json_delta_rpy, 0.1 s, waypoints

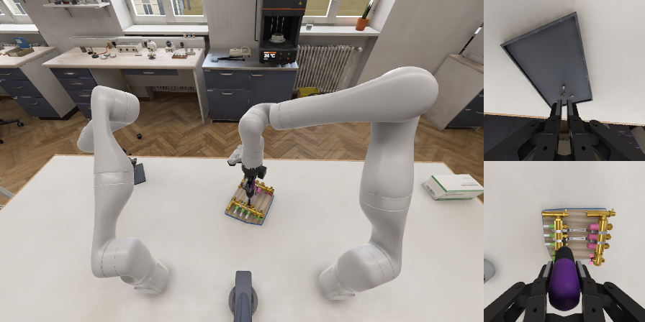R 364 -21 205, 0 1 -100, 91 -42 0, 35. L 576 635 57, 36 6 -93, -16 99 0, 7. Camera -81 2 826, 68 2 -73, 3 -100 0

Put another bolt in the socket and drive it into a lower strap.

{"right": {"position": {"x": 0.4, "y": -0.1, "z": -2.5}, "rotation": {"roll": 0.0, "pitch": 0.2, "yaw": 0.9}, "grip": 0.00}, "left": {"position": {"x": 0.8, "y": -0.2, "z": -0.5}, "rotation": {"roll": 0.1, "pitch": 0.1, "yaw": -0.9}, "grip": 0.10}}
